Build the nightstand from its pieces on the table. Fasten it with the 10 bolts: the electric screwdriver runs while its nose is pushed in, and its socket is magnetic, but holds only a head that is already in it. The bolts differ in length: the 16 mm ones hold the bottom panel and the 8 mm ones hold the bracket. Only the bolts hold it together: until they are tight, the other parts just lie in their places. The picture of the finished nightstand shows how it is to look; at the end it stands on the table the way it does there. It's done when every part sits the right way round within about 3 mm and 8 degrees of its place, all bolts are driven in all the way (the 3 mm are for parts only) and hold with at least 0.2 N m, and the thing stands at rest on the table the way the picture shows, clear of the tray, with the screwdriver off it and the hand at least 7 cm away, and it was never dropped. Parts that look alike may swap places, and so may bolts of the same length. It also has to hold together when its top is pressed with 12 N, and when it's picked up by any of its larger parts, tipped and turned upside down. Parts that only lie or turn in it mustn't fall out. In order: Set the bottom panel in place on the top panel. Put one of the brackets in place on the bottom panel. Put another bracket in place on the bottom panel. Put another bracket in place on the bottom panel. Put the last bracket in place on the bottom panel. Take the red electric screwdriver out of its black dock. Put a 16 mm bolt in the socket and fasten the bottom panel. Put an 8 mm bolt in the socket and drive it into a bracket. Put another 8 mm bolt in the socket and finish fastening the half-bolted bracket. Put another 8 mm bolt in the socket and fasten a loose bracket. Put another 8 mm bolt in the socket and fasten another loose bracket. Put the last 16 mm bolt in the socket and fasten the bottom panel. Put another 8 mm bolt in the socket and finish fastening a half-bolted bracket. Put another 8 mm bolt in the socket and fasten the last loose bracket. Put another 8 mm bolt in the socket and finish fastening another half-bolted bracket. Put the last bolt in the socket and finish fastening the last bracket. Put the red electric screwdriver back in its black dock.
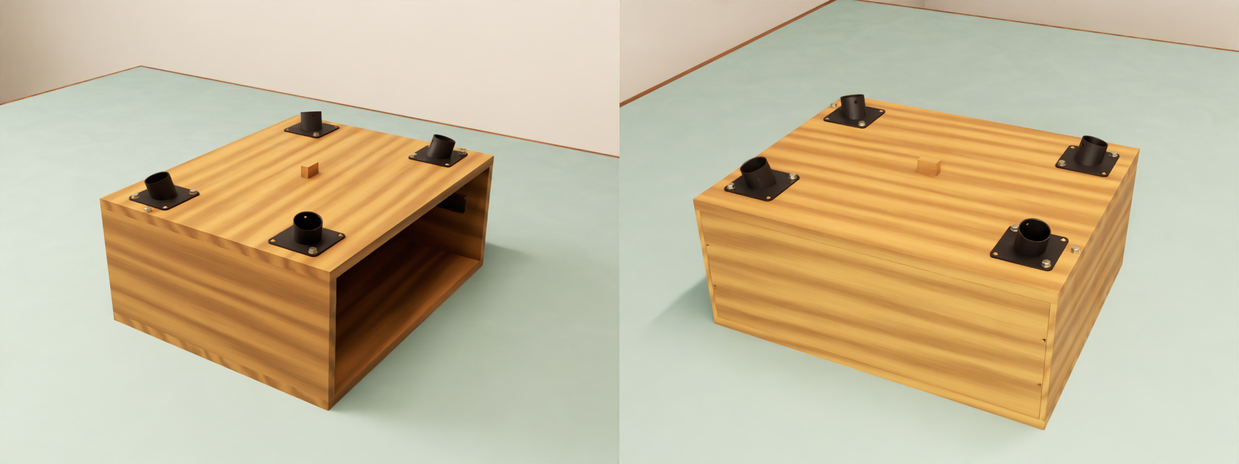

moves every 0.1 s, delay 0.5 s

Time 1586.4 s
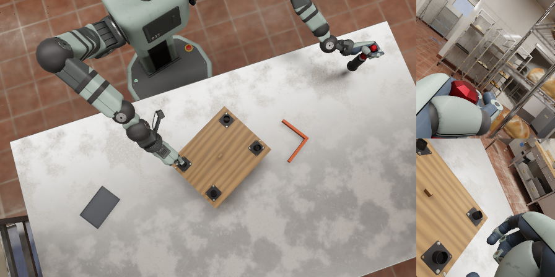C581 R472785279500600500575500433026t513513591i514566592m505537562r492533556e404706337 L670807371561494421421505438000t530447586i517471560m504472560r493475556e575775429

hold
L498499500
hold
L497498499r499490487
L497498498
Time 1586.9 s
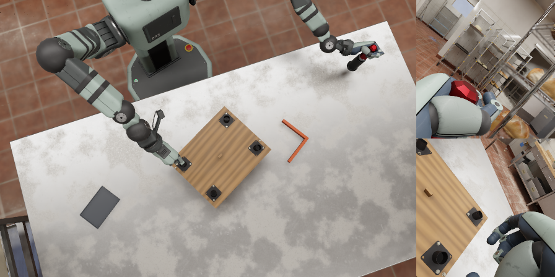C581 R473785279500600500575500433026t513513591i514566592m505537562r492533556e404706337 L670807371561493421421505439000t530447586i517471560m504472560r493475556e575775429

hold
L497496499i501491487
L497496500
L498497500m501491489
L498498500
L498499500
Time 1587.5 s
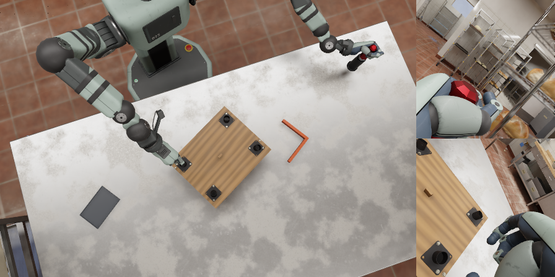C581 R473785279500600500575500433026t513513591i514566592m505537562r492533556e404706337 L670807371561493421421505439000t530447586i517471560m504472560r493475556e575775429

L498500500
hold
L498500499
L498499500
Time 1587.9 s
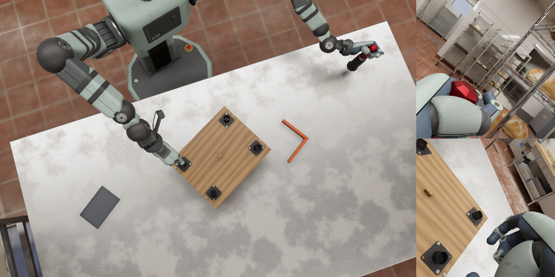C581 R473785279500600500575500433026t513513591i514566592m505537562r492533556e404706337 L670807371561493421421505439000t530447586i516471560m505472560r493475556e575775429

L498498500
L498498501i502491487
Lm500491489
L498499501
hold
Lr498490487
